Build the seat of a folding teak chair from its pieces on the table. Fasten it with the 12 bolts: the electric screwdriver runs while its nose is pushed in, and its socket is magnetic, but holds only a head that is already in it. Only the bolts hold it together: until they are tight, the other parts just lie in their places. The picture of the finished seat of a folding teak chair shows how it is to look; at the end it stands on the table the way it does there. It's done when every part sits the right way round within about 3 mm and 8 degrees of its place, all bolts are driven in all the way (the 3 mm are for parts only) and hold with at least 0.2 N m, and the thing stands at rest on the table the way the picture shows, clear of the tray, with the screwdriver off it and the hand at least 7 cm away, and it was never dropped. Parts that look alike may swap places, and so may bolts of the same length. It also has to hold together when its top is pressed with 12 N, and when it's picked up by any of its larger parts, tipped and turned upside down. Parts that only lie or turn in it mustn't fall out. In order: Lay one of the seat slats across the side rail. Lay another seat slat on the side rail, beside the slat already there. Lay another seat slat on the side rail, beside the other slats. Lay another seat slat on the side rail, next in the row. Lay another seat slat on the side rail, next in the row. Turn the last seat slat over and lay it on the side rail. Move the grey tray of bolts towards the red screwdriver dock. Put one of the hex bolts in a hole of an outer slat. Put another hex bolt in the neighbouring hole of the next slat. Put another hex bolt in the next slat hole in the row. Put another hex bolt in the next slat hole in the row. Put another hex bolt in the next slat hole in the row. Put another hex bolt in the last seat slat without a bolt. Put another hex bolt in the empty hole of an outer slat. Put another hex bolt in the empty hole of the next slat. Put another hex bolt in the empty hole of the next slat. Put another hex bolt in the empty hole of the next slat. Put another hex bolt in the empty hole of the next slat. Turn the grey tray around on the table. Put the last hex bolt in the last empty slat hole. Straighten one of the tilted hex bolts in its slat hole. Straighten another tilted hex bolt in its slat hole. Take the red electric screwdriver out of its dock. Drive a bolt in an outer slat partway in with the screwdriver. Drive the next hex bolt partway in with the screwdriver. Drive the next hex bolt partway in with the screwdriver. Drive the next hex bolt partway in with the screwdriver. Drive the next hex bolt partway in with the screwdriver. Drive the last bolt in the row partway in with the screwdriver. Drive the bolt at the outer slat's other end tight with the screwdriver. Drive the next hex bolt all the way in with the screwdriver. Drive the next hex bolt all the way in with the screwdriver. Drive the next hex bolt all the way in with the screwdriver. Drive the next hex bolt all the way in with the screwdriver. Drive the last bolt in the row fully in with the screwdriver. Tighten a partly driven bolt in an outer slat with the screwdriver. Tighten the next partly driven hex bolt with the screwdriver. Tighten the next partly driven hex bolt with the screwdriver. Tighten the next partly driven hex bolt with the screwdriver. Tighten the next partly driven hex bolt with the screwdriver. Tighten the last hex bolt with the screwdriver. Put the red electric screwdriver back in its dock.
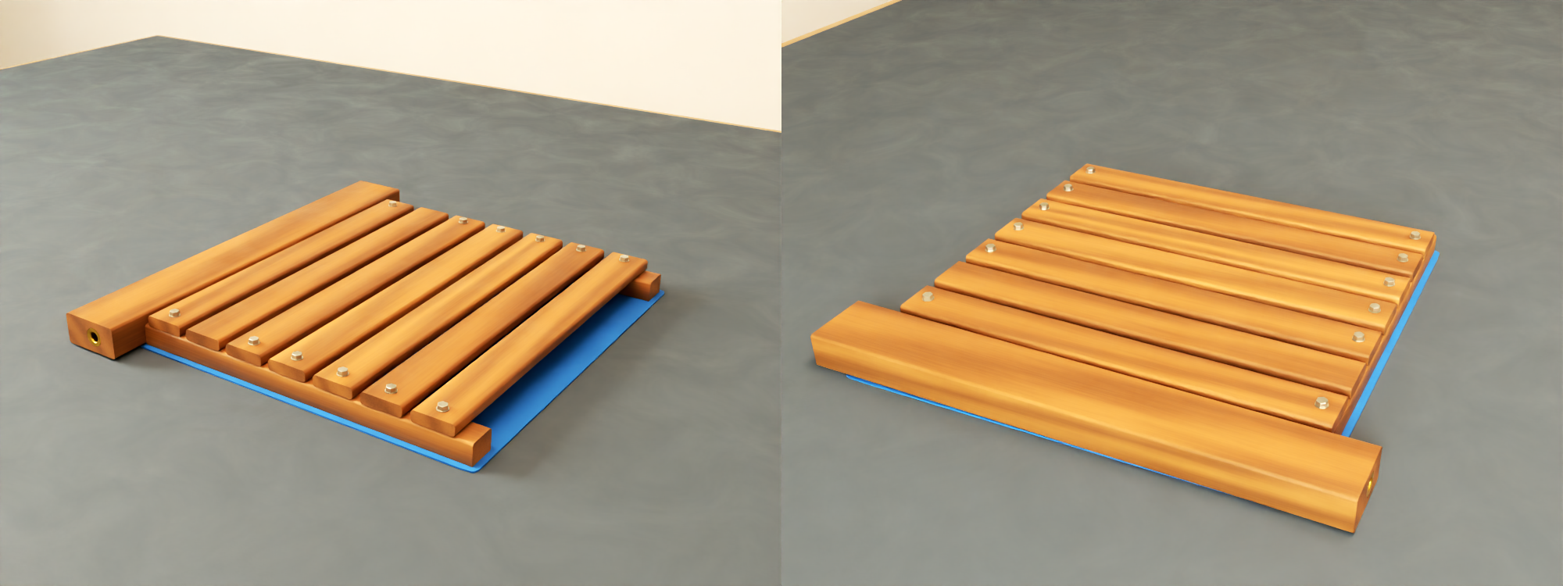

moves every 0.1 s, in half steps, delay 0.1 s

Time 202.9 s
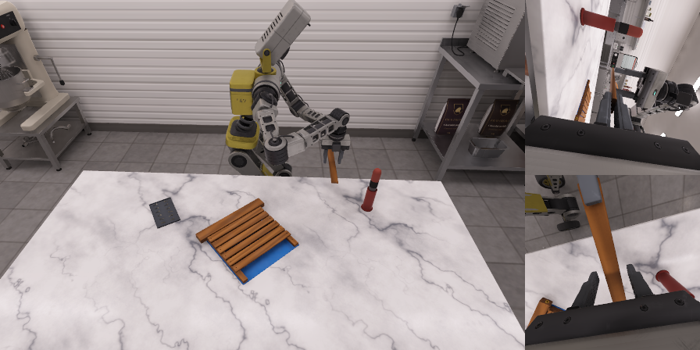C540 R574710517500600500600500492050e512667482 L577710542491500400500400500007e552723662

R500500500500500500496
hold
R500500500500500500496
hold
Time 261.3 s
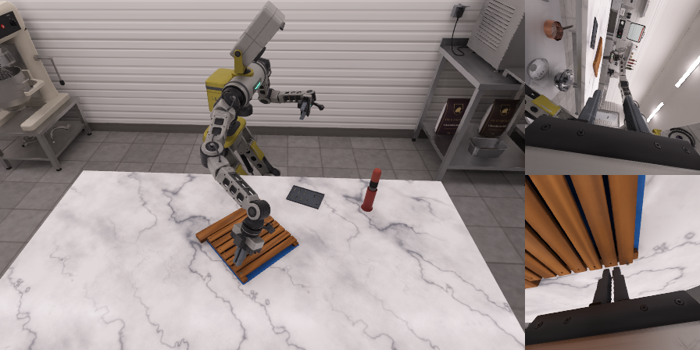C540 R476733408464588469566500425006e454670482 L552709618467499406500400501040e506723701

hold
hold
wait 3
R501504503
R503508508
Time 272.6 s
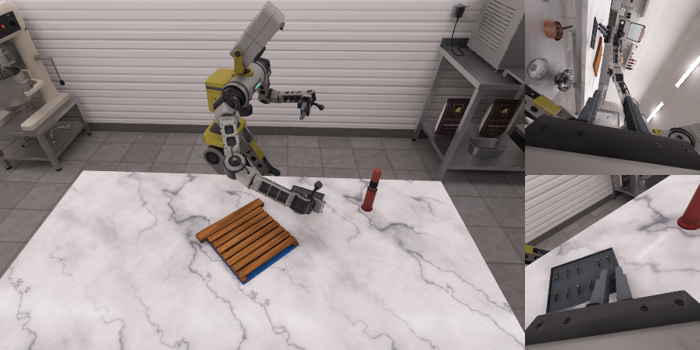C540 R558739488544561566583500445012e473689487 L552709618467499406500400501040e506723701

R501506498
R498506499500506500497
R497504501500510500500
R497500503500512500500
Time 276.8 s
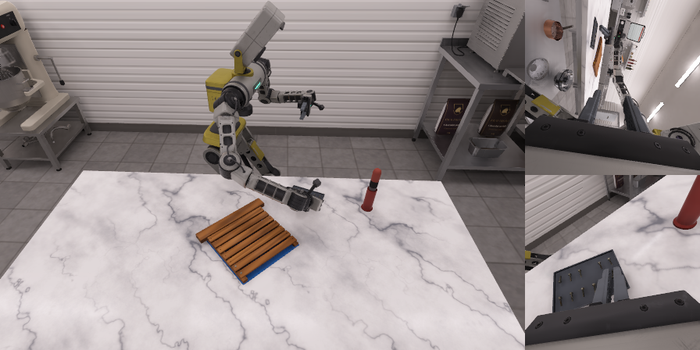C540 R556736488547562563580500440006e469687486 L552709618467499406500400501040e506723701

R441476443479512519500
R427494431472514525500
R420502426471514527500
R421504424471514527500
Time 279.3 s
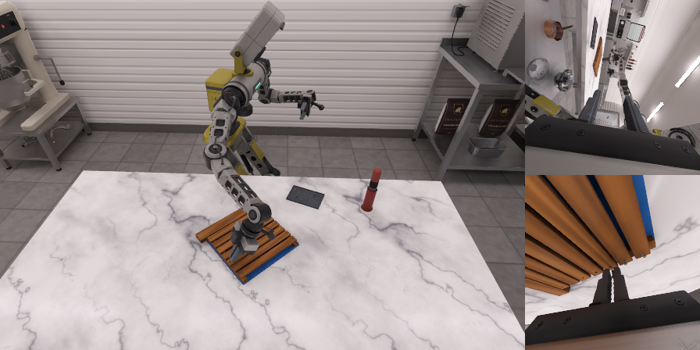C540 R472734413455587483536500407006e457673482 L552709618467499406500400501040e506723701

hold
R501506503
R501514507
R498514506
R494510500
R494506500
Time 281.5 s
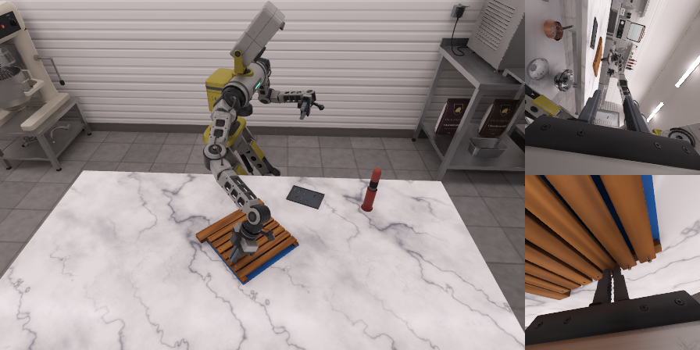C540 R471737414455587483536500407006e456674482 L552709618467499406500400501040e506723701

R500500500500500500514
R500500500500500500508
hold
hold
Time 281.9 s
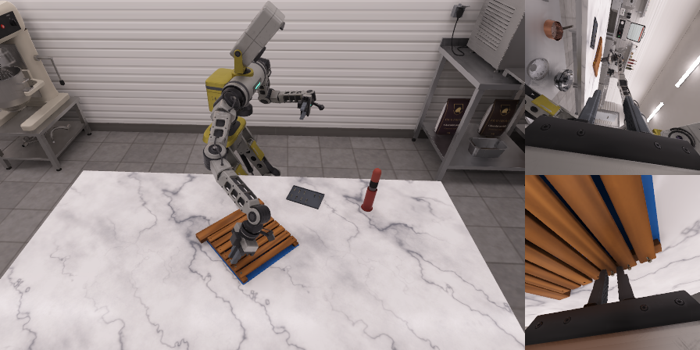C540 R471737414455587483536500407014e456674482 L552709618467499406500400501040e506723701

hold
R499488502500502500500
R500472504501502498500
R519468521499514491500
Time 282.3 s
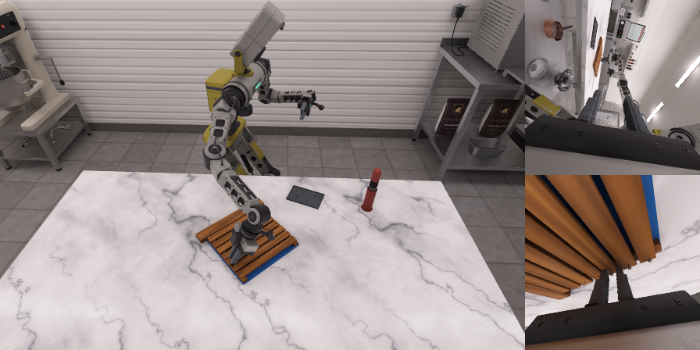C540 R471736415455587483536500407014e456673482 L552709618467499406500400501040e506723701

R544476544501530481500
R561490562503540473500
R568502571502548468500
R571506575502552468500
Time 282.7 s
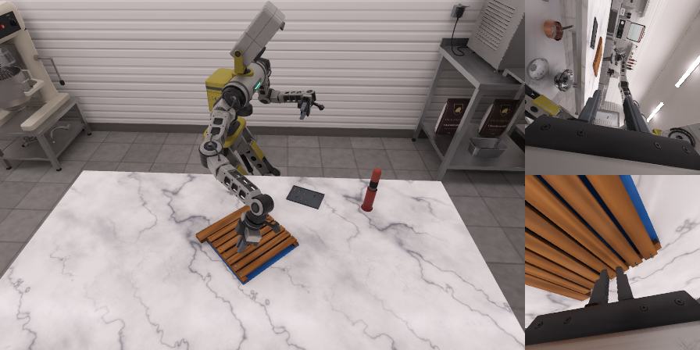C540 R480731423464593491517497402014e453670482 L552709618467499406500400501040e506723701

R573506576500552468503
R573506576497552466500
R575504575492552466505
R576502573490552468500
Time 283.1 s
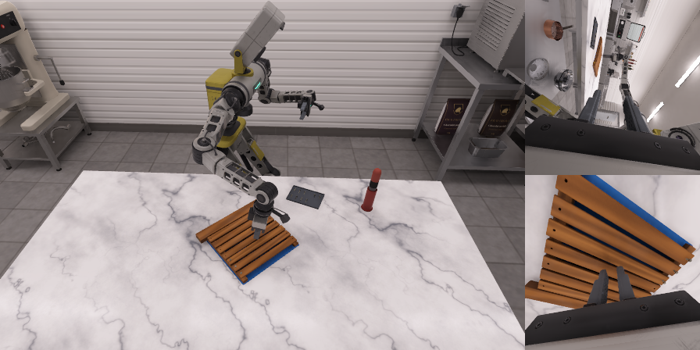C540 R495732440486599500478497403017e446665483 L552709618467499406500400501040e506723701

R576502568487552469504
R575502566484552470500
R575504564482550471500
R573506565478550476500
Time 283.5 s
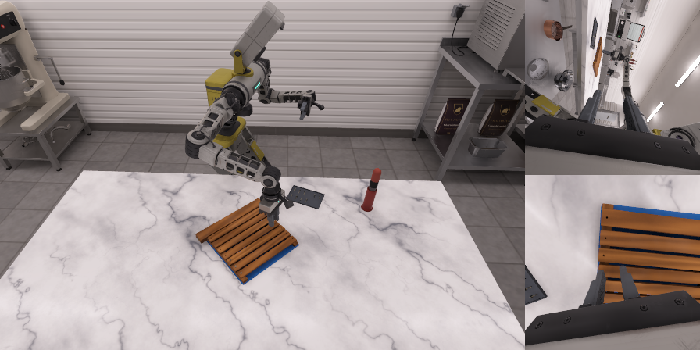C540 R512732455508599490441497419026e442660484 L552709618467499406500400501040e506723701

R571506564477552477500
R568502561474552478500e549552492
R564500559473552482500
R564500559469552485500
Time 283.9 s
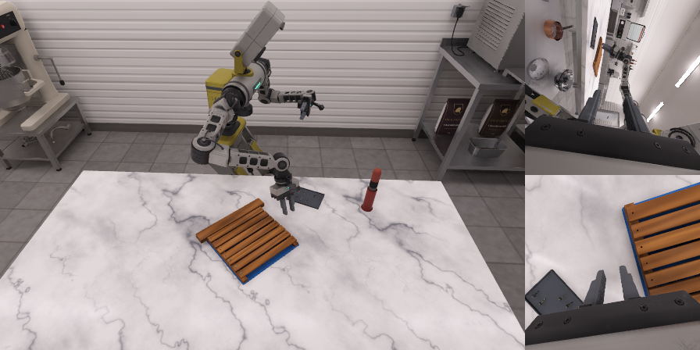C540 R527733469516593467415497448026e448668483 L552709618467499406500400501040e506723701

R562502560468552489500
R561500562469552491500e630584532
R559498561467552495500e640556543
R549498555470544498500e629524545
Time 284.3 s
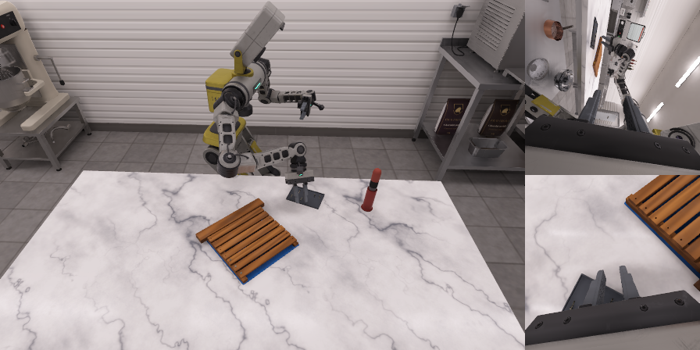C540 R541733482506581442401497486026e472686486 L552709618467499406500400501040e506723701

R537496546478534500500e607482534
R530498538483528499500e598446525
R529498534484526502500e594436530
R528506531484526502500e588454543
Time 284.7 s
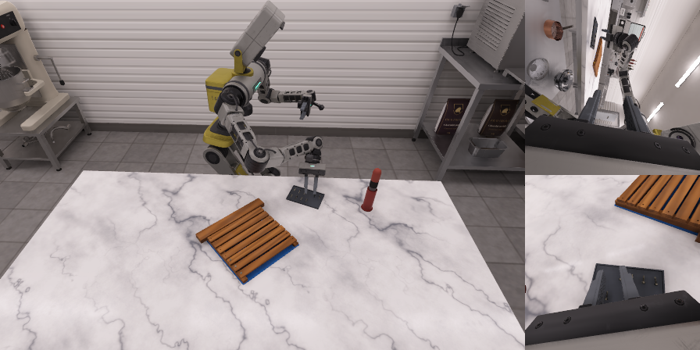C540 R551733493488569429401498514026e497684494 L552709618467499406500400501040e506723701

R527516533485526500500e577476554
R519524523489518500500e553490546
R508528512e526494526
R501522503
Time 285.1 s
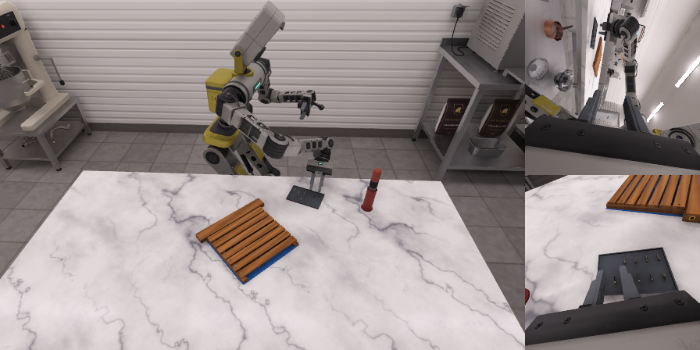C540 R556736499474560424405500532026e514677504 L552709618467499406500400501040e506722701

hold
hold
hold
hold
Re506490502
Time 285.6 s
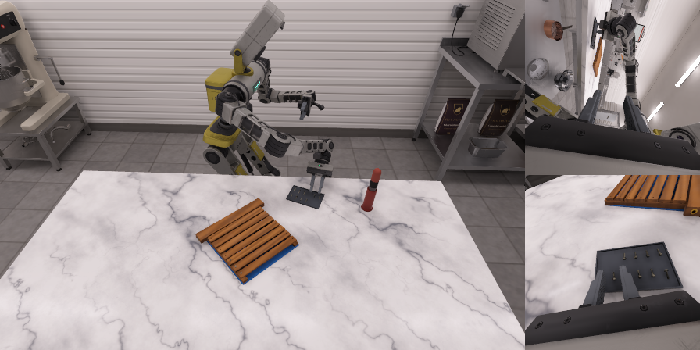C540 R556738500474560425405500532026e515677505 L552709618467499406500400501040e506722701

Re513472505
Re518462508
Re519460512
R499500502e520460515 Le502502501
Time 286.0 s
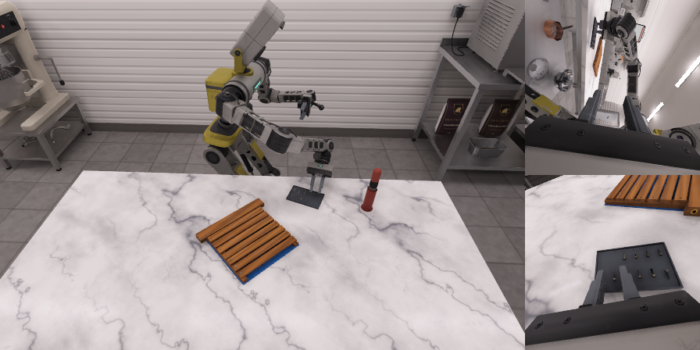C540 R556738499474560425405500532026e517672506 L552710618467499406500400501040e506723701

Re520458519
Re519460521 Le502506501
Re519464521
hold
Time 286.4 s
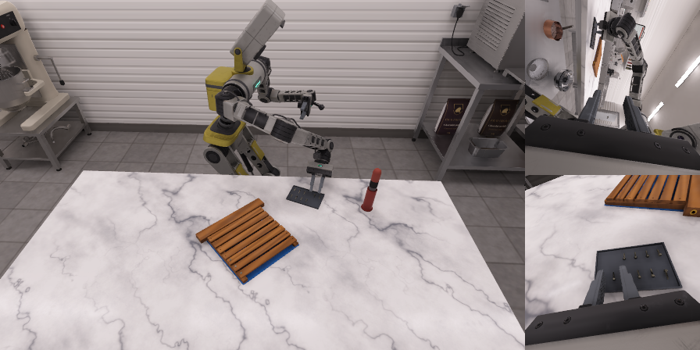C540 R556738500475560424405500532026e521662510 L552709618467499406500400501040e506722701

hold
hold
hold
hold
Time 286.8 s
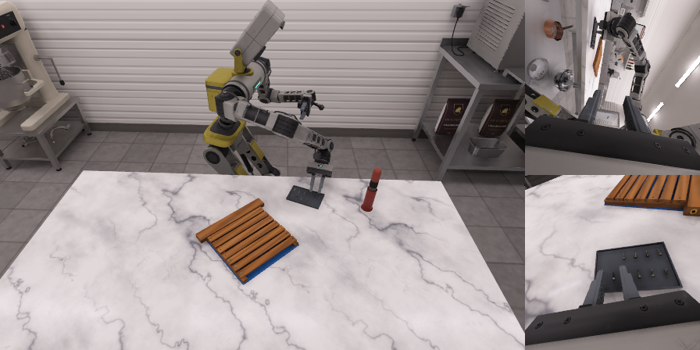C540 R556738500474560425405500532026e522660511 L552709618467499406500400501040e506722701

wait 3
R501502498500500500486
R501508498500502500500
R501514498500504500500
R501514498
R500512500
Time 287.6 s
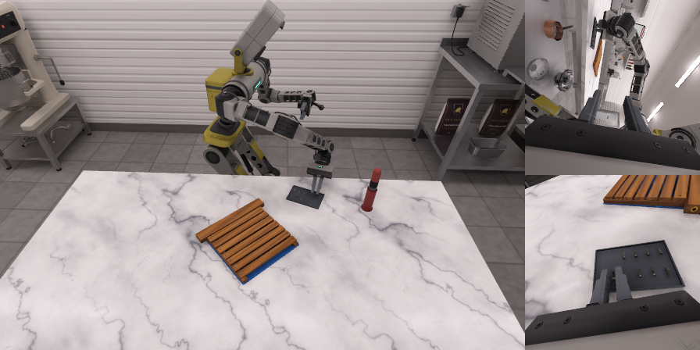C540 R556740499473560425406500534012e523662512 L552709618467499406500400501040e506722701

hold
R500502500
R500502500500500500488
hold
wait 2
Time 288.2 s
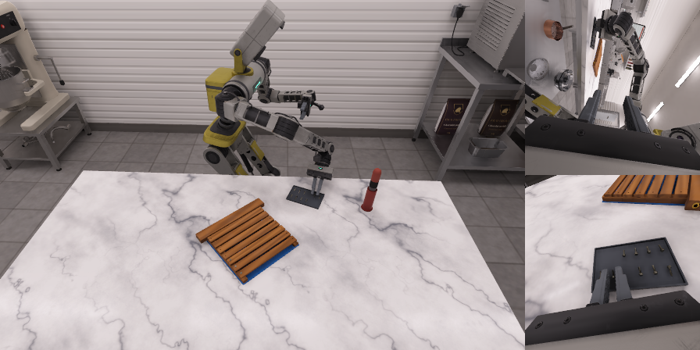C540 R556742499473560425406500534012e523663512 L552709618467499406500400501040e506722701

hold
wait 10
R500500500
R498486499
R497468497
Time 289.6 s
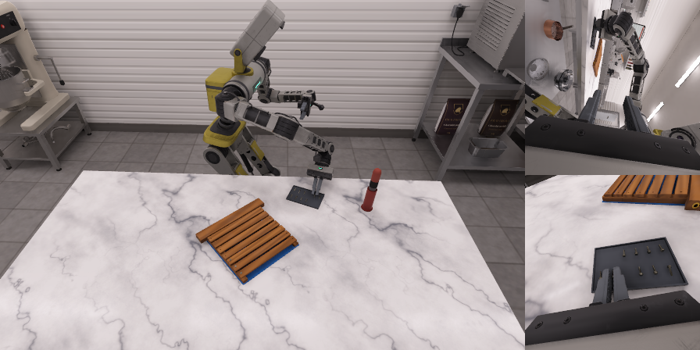C540 R557742499473560425406500534006e523663512 L552709618467499406500400501040e506722701

R488454488503506497500
R472452480509514493500
R450468464518524488500
R429490451524532484500
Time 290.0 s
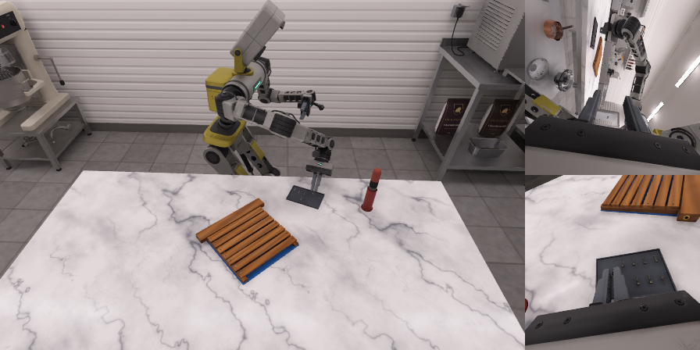C540 R553733497471564428408501538006e518656506 L552709618467499406500400501040e506722701

R419502445527534483500
R419502445527534481500e384502426
R420500443527536481500
R421500441526536480500
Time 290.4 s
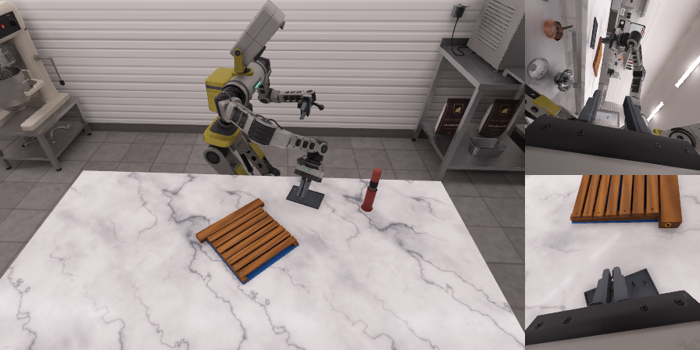C540 R537732486466580451420503560006e496654489 L552709618467499406500400501040e506722701

R422500442523534477500
R425502441521534476500
R427502437519536475500
R425500434516536472500
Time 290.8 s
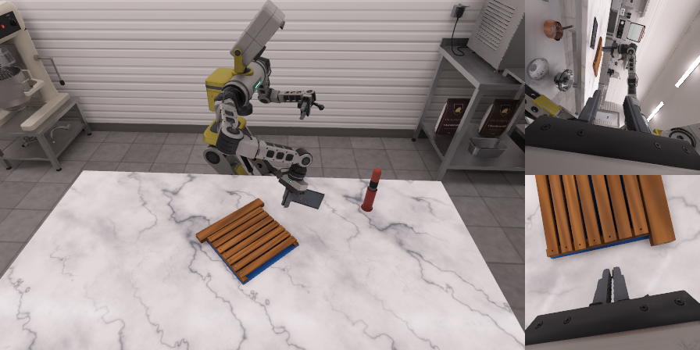C540 R520732473471593475440503580006e468656481 L552709618467499406500400501040e506722701

R425498434514534471500
R425498436514534471500
R429498436512536470500e404536527
R431498437509536469500
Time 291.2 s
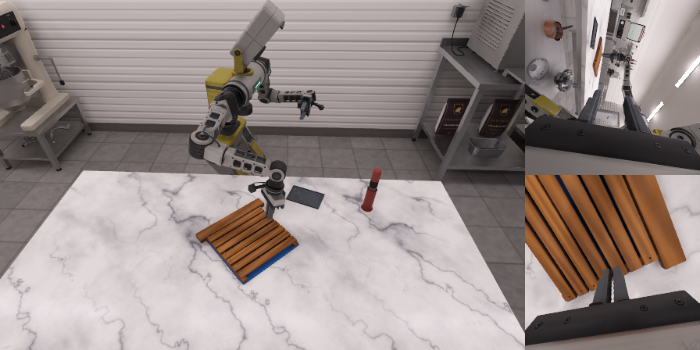C540 R503731458488599493464503593006e442661484 L552709618467499406500400501040e506722701

R431498437507534468500
R432496435505534467500e439530533
R433496433500534468500
R433498433498534469500e456532532
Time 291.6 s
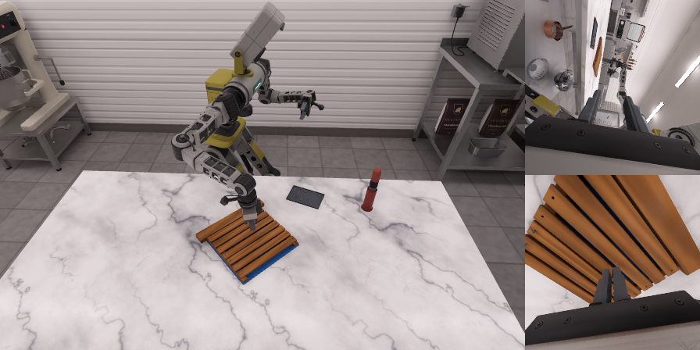C540 R488731444512599499491502600006e426668491 L552709618467499406500400501040e507723701

R431498432496536468500
R429500431497536466500
R435500438497532471500e486528518
R446504447497526475500
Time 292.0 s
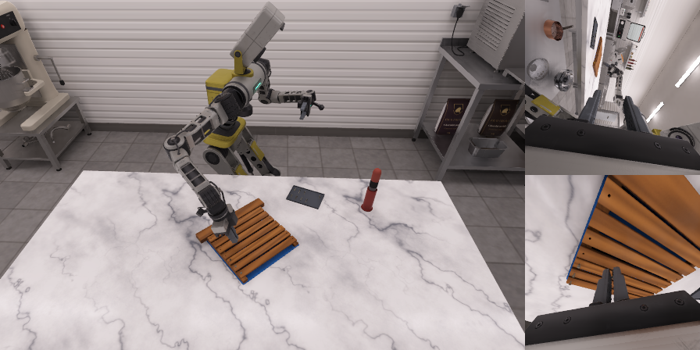C540 R472730429536593491519503598006e418675497 L552709618467499406500400501040e507723701

R466518466498516484500
R485528485
R497522497500502500500
hold
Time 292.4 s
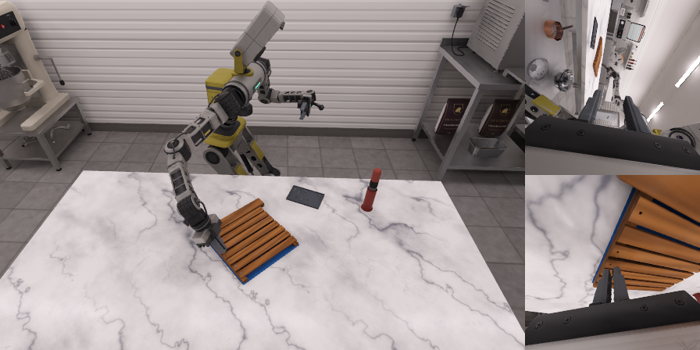C540 R464734421546588484532500595006e418679499 L552709618467499406500400501040e506723701

hold
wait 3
R500502500
R498506499
R496508498
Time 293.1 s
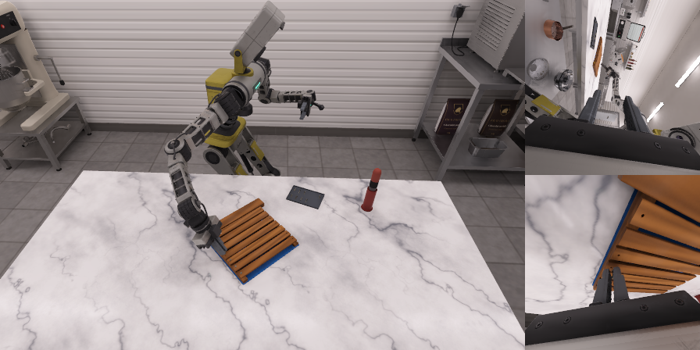C540 R464735421545588484532500595006e418679499 L552709618467499406500400501040e506723701

R502508496
R506506496
R505504498
R502502501
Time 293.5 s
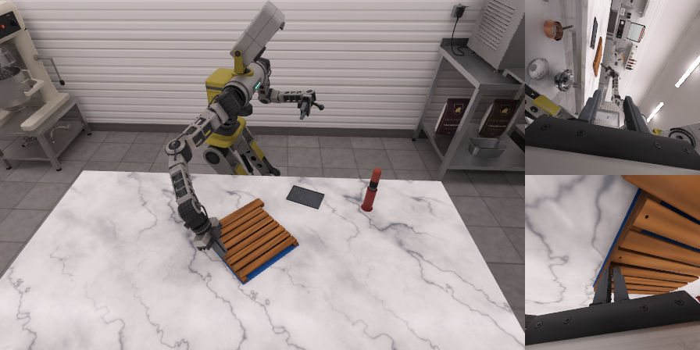C540 R464736420545588484532500595006e419679498 L552709618467499406500400501040e506723701

R499504502
hold
R497504501
hold
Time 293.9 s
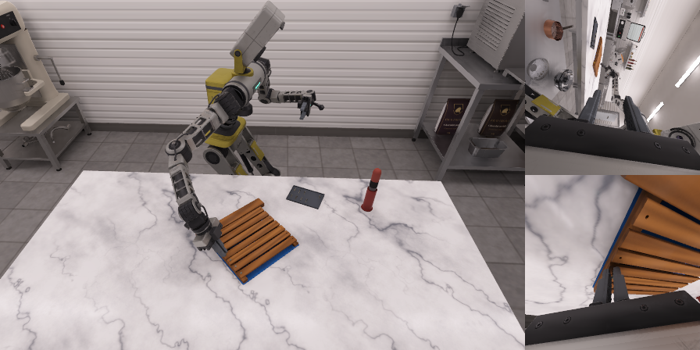C540 R464737421545588484532500595006e419679498 L552709618467499406500400501040e506723701

hold
hold
hold
hold
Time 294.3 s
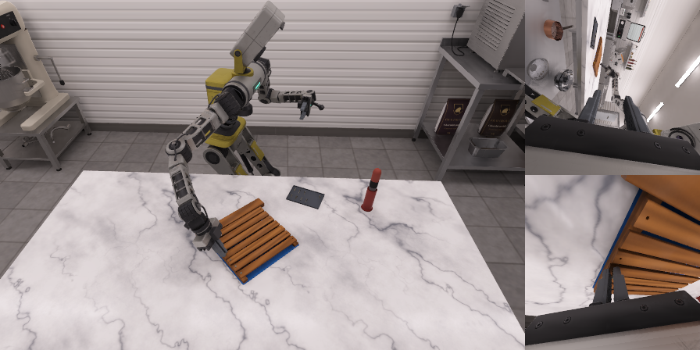C540 R464737421545588484532500595006e419679498 L552709618467499406500400501040e506723701

hold
hold
hold
hold
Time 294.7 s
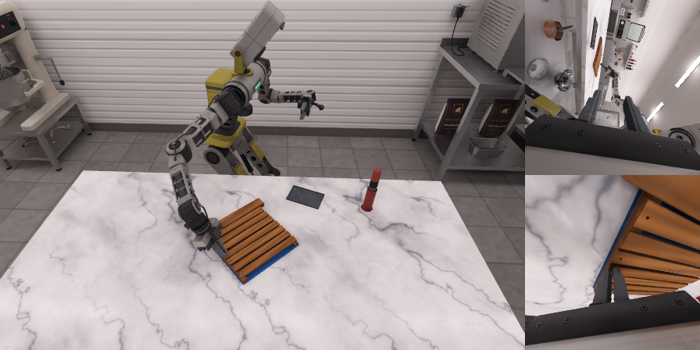C540 R464737421545588484532500595006e419679498 L552709618467499406500400501040e506723701

hold
hold
R499500502
R497500503
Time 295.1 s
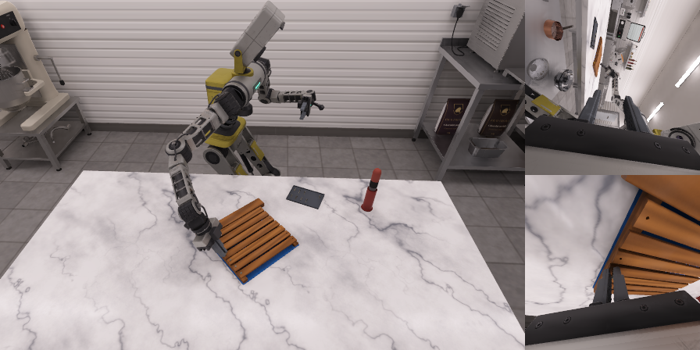C540 R464737421545588484532500595006e419679498 L552709618467499406500400501040e506723701

R497500503
hold
R500500500500500500515
R500500500500500500507
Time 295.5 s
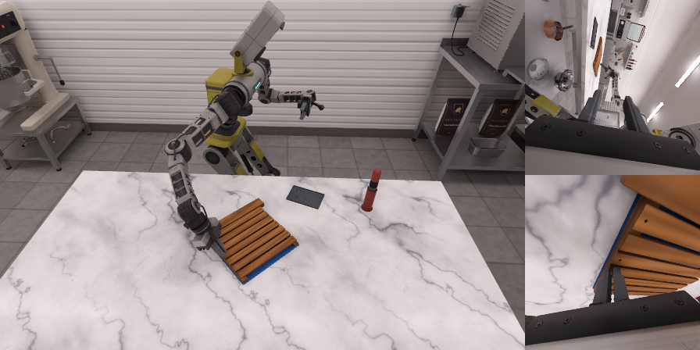C540 R463737421545588484532500595006e418679499 L552709618467499406500400501040e506723701

hold
hold
R500488500
R501470503
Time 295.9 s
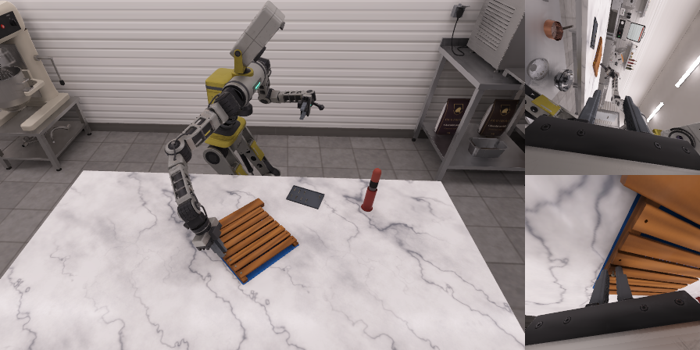C540 R463737421545588484532500595013e418679499 L552709618467499406500400501040e506723701

R515466515501492507503e496490500
R537476537503482519500
R558488554501472529506
R566500566501466533500
